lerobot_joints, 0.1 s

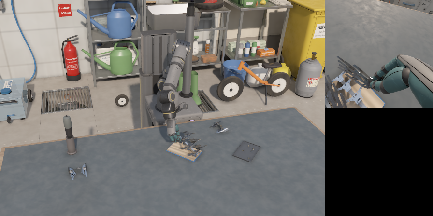R joints -42 18 -65 116 45 41 -7, 473 -63 861, -6 46 -89, 79 -52 -32, 0, tips 13 32 105, 18 44 106, 4 44 105. Torso joints 430. Base. Camera 1736 -502 1843, -82 23 -52, 26 96 1
{"j1.pos": -41.7, "j2.pos": 18.3, "j3.pos": -65.3, "j4.pos": 115.8, "j5.pos": 45.0, "j6.pos": 40.7, "j7.pos": -6.7, "grip.pos": 0, "thumb_x.pos": 12.9, "thumb_y.pos": 32.4, "thumb_z.pos": 104.7, "index_x.pos": 17.8, "index_y.pos": 43.6, "index_z.pos": 105.9, "middle_x.pos": 3.9, "middle_y.pos": 43.7, "middle_z.pos": 105.2, "t1.pos": 430.0, "forward.pos": 0.0, "left.pos": 0.0, "turn_left.pos": 0.0}

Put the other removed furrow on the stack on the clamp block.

{"j1.pos": -36.1, "j2.pos": 20.9, "j3.pos": -61.1, "j4.pos": 114.5, "j5.pos": 49.1, "j6.pos": 43.4, "j7.pos": -11.6, "grip.pos": 0, "thumb_x.pos": 13.7, "thumb_y.pos": 41.3, "thumb_z.pos": 101.9, "index_x.pos": 17.4, "index_y.pos": 37.6, "index_z.pos": 103.8, "middle_x.pos": 4.1, "middle_y.pos": 40.6, "middle_z.pos": 104.0, "t1.pos": 430.0, "forward.pos": 0.0, "left.pos": 0.2, "turn_left.pos": 0.0}
